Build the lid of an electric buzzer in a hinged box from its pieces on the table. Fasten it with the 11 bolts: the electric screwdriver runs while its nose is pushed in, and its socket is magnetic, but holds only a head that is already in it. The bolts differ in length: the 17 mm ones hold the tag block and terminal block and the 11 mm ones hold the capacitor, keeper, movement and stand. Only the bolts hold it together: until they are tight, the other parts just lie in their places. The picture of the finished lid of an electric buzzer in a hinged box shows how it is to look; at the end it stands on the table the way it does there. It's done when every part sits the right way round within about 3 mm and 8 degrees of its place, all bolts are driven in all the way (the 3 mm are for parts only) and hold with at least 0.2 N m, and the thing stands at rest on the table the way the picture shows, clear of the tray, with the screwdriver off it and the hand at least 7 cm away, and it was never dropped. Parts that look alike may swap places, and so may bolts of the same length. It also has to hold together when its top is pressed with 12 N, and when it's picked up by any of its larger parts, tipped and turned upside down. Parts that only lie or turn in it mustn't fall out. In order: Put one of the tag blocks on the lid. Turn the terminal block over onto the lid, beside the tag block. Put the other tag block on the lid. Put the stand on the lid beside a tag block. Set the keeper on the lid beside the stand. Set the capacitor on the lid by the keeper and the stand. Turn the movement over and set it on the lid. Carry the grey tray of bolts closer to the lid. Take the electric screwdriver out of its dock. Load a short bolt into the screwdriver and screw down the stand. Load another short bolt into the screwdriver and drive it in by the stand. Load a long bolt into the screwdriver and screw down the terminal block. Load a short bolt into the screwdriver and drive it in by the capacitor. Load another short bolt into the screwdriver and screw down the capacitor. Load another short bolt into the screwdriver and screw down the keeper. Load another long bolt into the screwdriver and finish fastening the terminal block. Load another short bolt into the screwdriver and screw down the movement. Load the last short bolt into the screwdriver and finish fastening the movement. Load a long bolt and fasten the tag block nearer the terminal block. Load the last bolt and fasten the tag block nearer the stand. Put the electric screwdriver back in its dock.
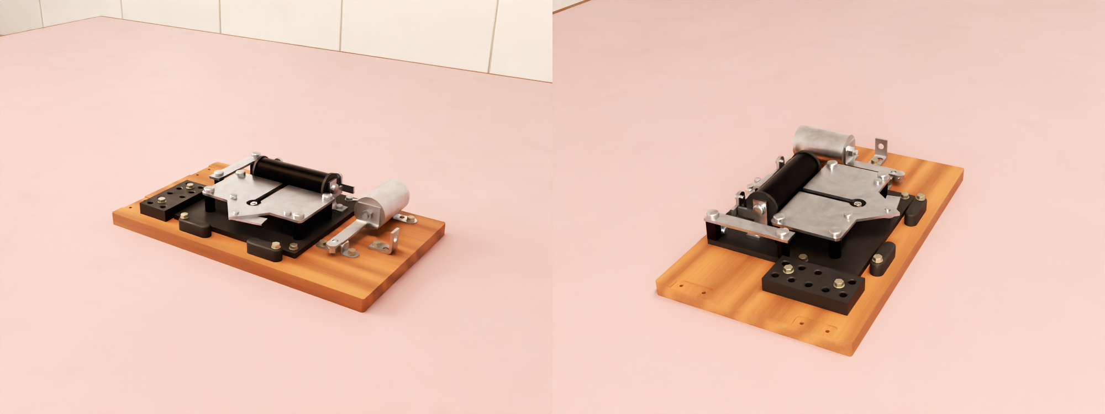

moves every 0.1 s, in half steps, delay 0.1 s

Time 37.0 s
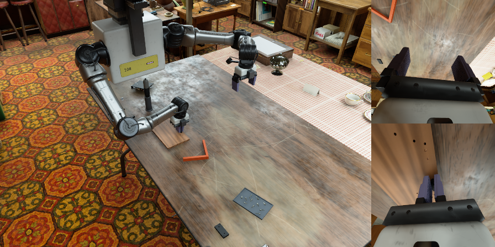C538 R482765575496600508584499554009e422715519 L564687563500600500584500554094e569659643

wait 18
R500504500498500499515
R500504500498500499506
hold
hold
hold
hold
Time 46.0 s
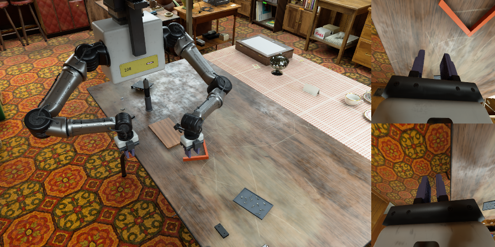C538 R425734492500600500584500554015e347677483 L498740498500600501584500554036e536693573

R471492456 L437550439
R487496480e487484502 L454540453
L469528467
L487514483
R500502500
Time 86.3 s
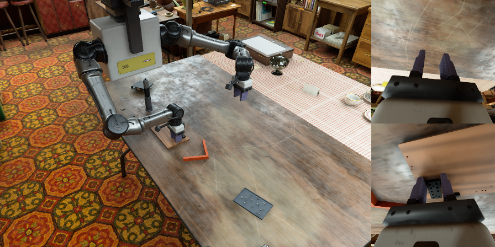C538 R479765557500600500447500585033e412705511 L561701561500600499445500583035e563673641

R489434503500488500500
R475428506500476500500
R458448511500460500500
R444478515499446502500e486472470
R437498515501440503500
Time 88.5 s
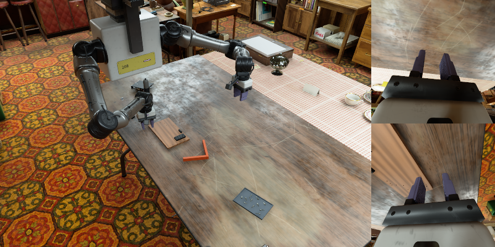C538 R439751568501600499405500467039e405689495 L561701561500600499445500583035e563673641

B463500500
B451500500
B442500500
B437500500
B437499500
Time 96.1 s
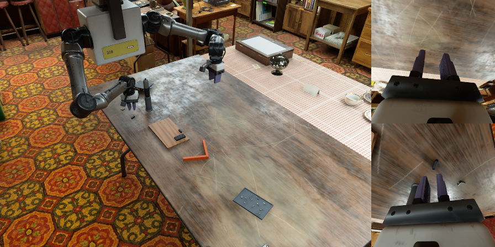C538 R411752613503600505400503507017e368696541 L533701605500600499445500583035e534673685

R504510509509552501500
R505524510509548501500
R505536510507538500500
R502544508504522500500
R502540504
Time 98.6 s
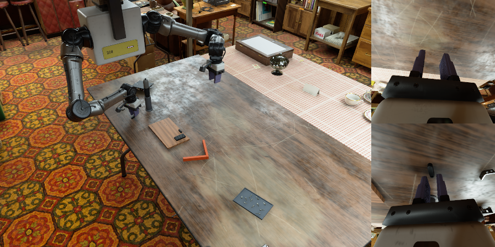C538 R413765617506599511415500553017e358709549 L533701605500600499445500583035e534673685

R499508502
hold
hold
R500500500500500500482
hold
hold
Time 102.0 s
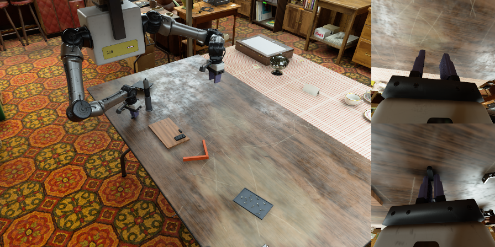C538 R413767617506599511415500553008e358710550 L533701605500600499445500583035e534673685

R517432492498490499500
R538438484498478499500
R565462475497464501500
R585482466497456501500
R593492464497452501500
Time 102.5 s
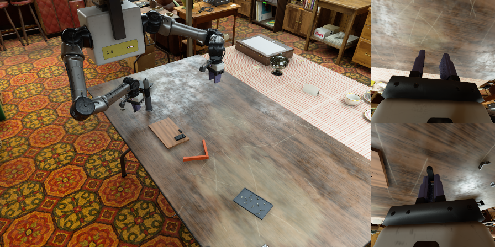C538 R420753614505599510408501539008e367702545 L532701605500600499445500583035e534673685

R593496464500450500500
R593498464500448500500
R594496462498448499500
R595496460498448499500
R593496461500450500500
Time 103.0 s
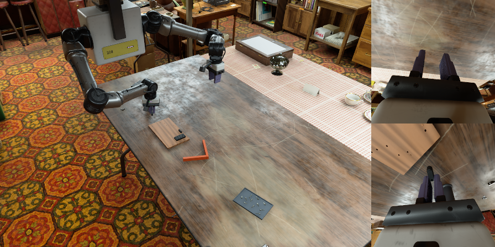C538 R445752605500600510400500494008e386690544 L533701605500600499445500583035e534673685

R593498461500450500500
R586506464501452498500
R576522469501458498500
R554538477500470500500
R529546487500484500500
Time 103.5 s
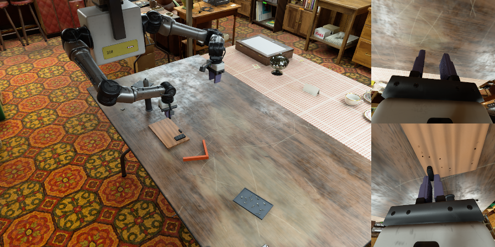C538 R467753595495599509412500453008e401684551 L533701605500600499445500583035e534673685

R510542495
R501534498
R500520500e503504507
R500508500
R500500500500498500500
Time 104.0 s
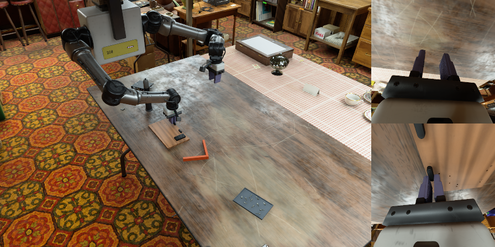C538 R471763594494599509415500447008e404687556 L533701605500600499445500583035e534673685

hold
R500500500
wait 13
R500502500
R498508499
R498512499
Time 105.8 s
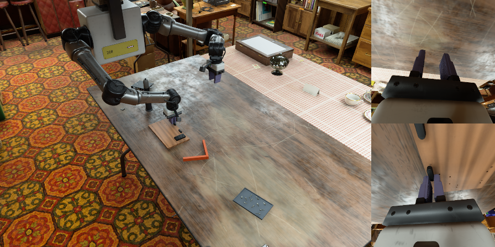C538 R472763594494599509416500446008e405687557 L533701605500600499445500583035e534673685

R498512499
R500510500
hold
hold
R500502500
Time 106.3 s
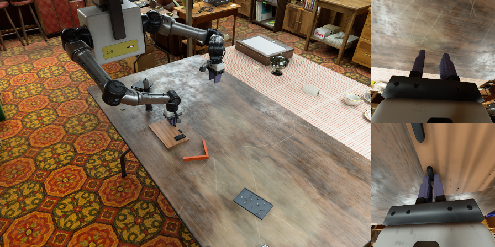C538 R471765593494599509416500446008e405688557 L533701605500600499445500583035e534672685

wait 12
R500502500500500500515
R500502500500500500506
hold
hold
hold
hold
hold
hold
hold
hold
hold
hold
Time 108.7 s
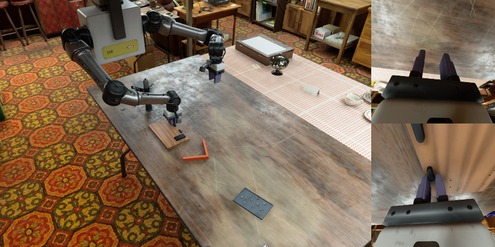C538 R471765593494599509416500446014e405688557 L533701605500600499445500583035e534673685

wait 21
R500484500
R501458498500500500525
R497436486498510499500
R489428472497522501500
R480444452496538502500
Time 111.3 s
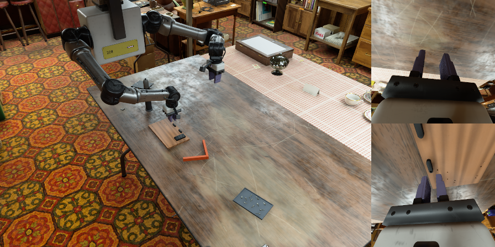C538 R471756592495600509413500450020e404685554 L533701605500600499445500583035e534673685

R474472436495550504500
R467494428493558503500e454490460
R468502426494562501500
R469502424494562501500
R468502426496562502500
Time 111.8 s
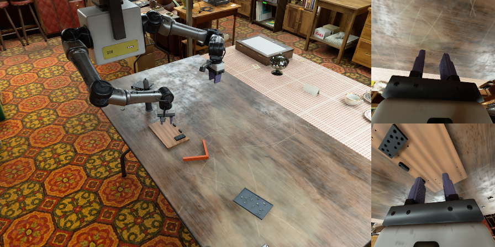C538 R464750574497600506400497497039e393680543 L533701605500600499445500583035e534673685

R468500426494560501500
R468502426494560501500
R468502426494560501500e455494477
R468502426496562500500
R468500426496560500500
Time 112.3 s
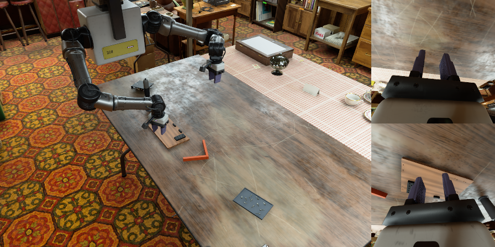C538 R456751555498600503413497550039e381680537 L533701605500600499445500583035e534673685

R467500428496560500500
R474500436496552500500
R480500452497540498500
R487500471498524499500
hold
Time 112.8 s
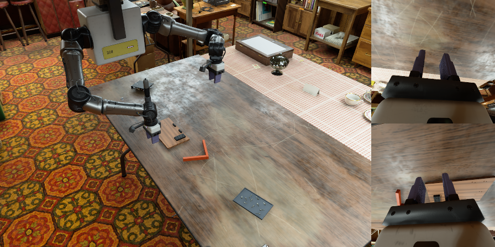C538 R449751538500600500444500583039e371680533 L533701605500600499445500583035e534673685

R499500497
R502500501500500500500
R500500500
hold
B497500500
B489500500
B479500500
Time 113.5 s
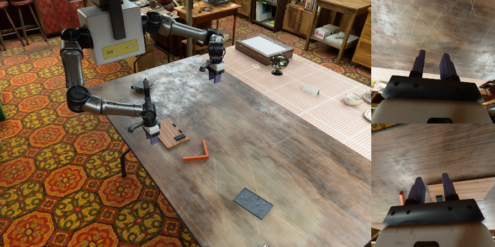C538 R448750538500600500446500584039e369680533 L532701605500600499445501583035e534673685

B470500500
B461500500
B453500500
B446500500
B440500499
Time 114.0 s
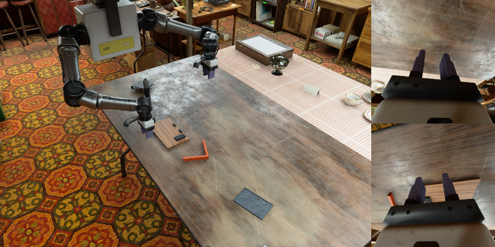C538 R439750552500600500446500584039e361680547 L524701619500600499445500583035e525673699

B435500499
B431500500
B429500500
B428500500
B428500500
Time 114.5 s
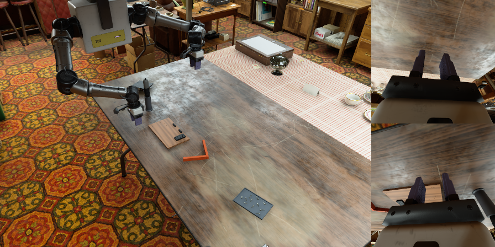C538 R421751581500600500446500584039e342680576 L505701648500600499445500584035e506673728

B430499500
B433499499
B436500499
B441500500
B447500500
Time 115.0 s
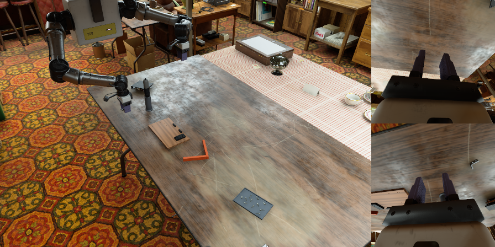C538 R401751611500600500446500584039e322680606 L485701678500600499445500584035e487673758

B455500500
B462500500
B471500500
B480500500
B490500500
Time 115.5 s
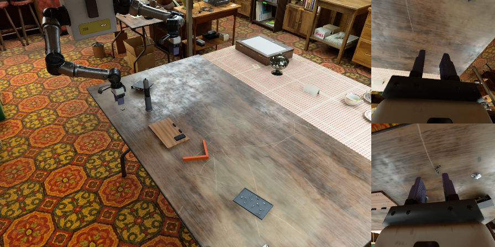C538 R388751630500600500446500584039e310680625 L473701697500600499445500584035e475673777

hold
hold
hold
hold
hold
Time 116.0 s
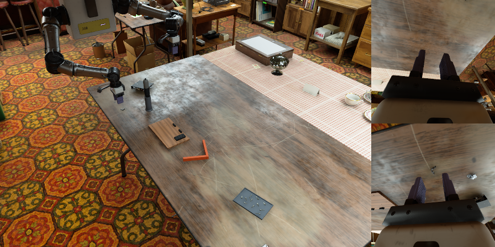C538 R387751632500600500446500584039e308680627 L472701699500600499445500584035e473673779

hold
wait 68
R497502517500492500500
R493504538500480500500
R488508565500468500500
R485508585500460500500
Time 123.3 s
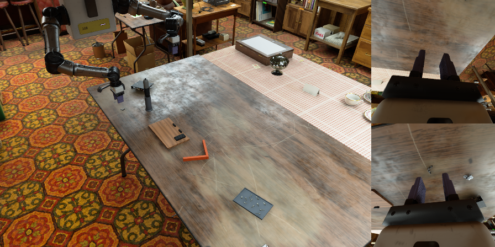C538 R387751636500600500441500581039e308681627 L472701699500600499445500584035e473673779

R483508595500454500500
R484508594500452500500
R488508580500460500500
R492506563500470500500e517502506
R496502537502482501500
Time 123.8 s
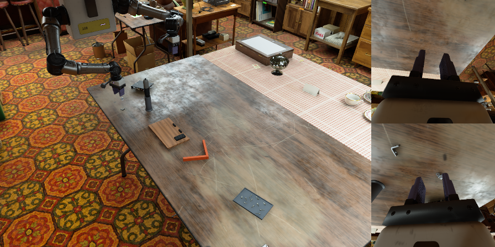C538 R383753658500600499415501553039e309683629 L471701699500600499445500584035e473673779

hold
R499500502
hold
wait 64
R500500500500498500488
R501500503502488501500
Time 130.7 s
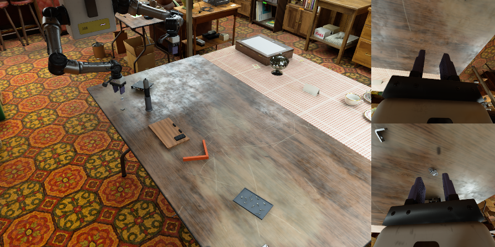C538 R382753663500600500411500546039e311683629 L471701699500600499445500584035e473673779

R501500506504474500500
R502498508507460500500
R503498511507452500500
R502498513510448499500
R501502514510448499500
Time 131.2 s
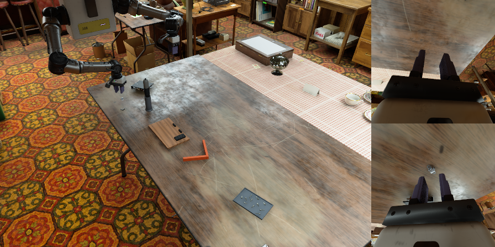C538 R382753665499600504402498521027e312682629 L471701699500600499445500584035e473673779

R502516513508450498500
R503530514508458498500
R500538512506474499500
R498538508503488499500
R499532506
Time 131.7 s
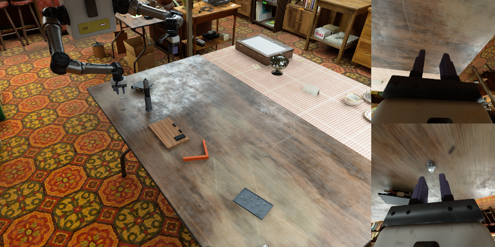C538 R383758669497599511402499482027e314683630 L472701699500600499445500584035e473673779

R499522502
R500512500
hold
hold
hold
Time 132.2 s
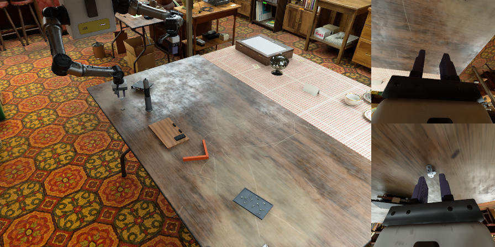C538 R383763669497599511402499481027e315686632 L472701699500600499445500584035e473673779

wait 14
R500502500
R499510502
R498520503
R498522503
R499518502
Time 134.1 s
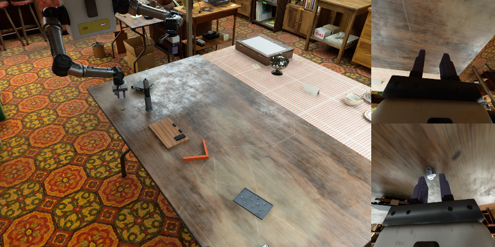C538 R382766670497599511402499481027e315687633 L471701699500600499445500584035e473673779

hold
hold
R500500500501500498472
hold
R500500500500500500500
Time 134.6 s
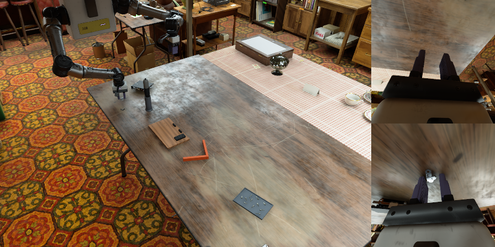C538 R382768670498599512402500481027e315689633 L472701699500600499445500584035e473673779

hold
hold
hold
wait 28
R500494500
R500472500e502480489
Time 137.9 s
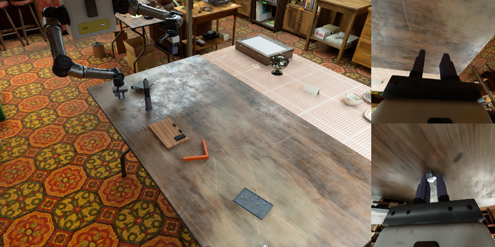C538 R382768670497599511402500481017e315689633 L471701699500600499445500584035e473673779

R501448498500502500500
R505428496499510502500
R510422495498520503500
R519432493496536502500
R528446489495552504500
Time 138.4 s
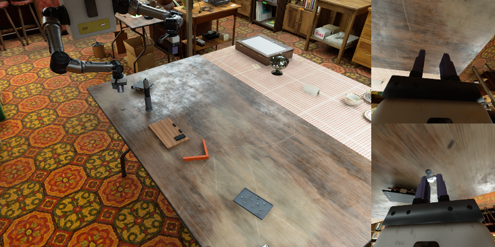C538 R384752669498599510400499491017e314681630 L471701699500600499445500584035e473673779

R531456488495558504500
R533458488495560504500
R531462488495560504500e520484503
R531462488496560502500
R531460488494558501500
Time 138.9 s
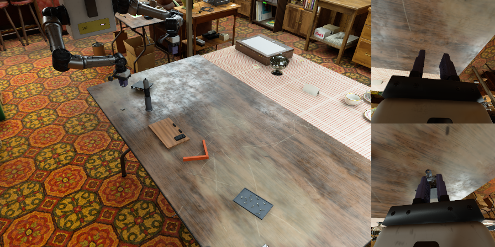C538 R392741666499600507410496543017e318677629 L471701699500600499445500584035e473673779

R530460490494558501500
R531460488496560500500
R530460486497560501500
R530462486497560501500
R531462488496560500500e521484504
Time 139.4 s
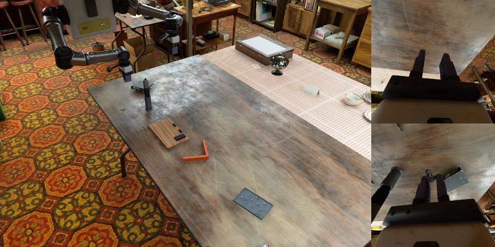C538 R399730662501600503445498583017e323674630 L471701699500600499445500584035e473672779

R531460488496560500500
R531458488497558498500
R532460487497558498500
R532462487497560498500
R531460488498560496500
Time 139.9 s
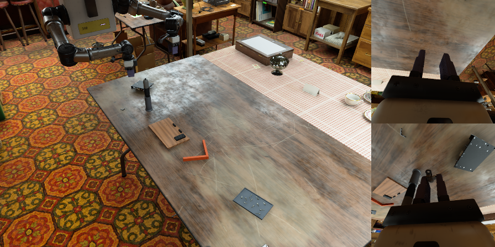C538 R407720659503600499496501600017e328671632 L471701699500600499445500584035e473673779

R529460487498560496500
R529462487498560496500e524480507
R531462488498560496500
R532460487499560494500
R532460487499558494500
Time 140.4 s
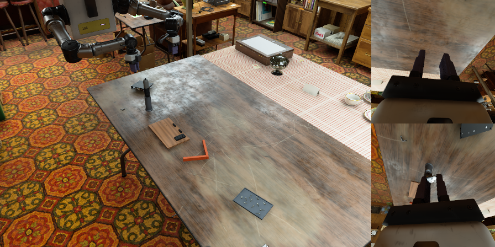C538 R415709655505600495549502587017e334667634 L471701699500600499445500584035e473673779

R529460487499558494500
R528464489499554494500
R522470490499544494500
R516480493499532494500
R508490495
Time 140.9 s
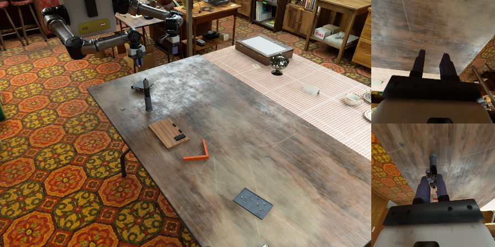C538 R422700652507599491583499556017e340663637 L472701699500600499445500584035e473673779

R503498499500506500500
hold
hold
hold
B502500500
B509500500
